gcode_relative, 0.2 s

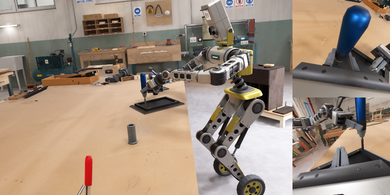R 528 -29 99, 9 100 0, 100 -9 0, 2. L 632 61 142, 59 -61 -52, -72 -70 0, 34. Base. Camera 937 1622 521, -19 -95 -26, -97 22 -8

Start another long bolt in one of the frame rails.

T1 G91 G1 X0.0 Y0.0 Z0.0 A0.0 B0.0 C0.0 S4.4
T2 G91 G1 X0.0 Y0.0 Z0.0 A0.0 B0.0 C0.0 S24.5
